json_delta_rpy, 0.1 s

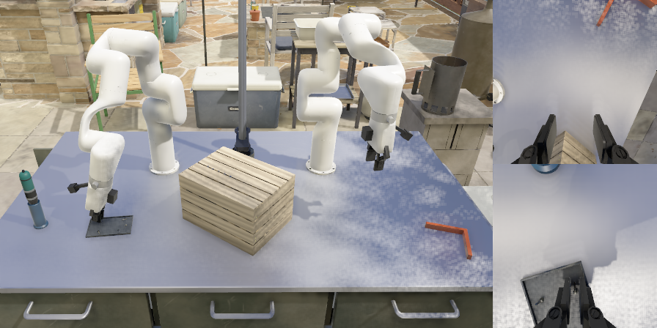R 418 -499 38, -4 -25 -97, -98 17 0, 11. L 401 431 249, 0 0 -100, 98 17 0, 50. Camera 1581 5 976, -85 1 -53, 1 100 0

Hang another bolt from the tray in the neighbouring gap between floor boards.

{"right": {"position": {"x": 0.0, "y": -0.4, "z": -1.4}}}
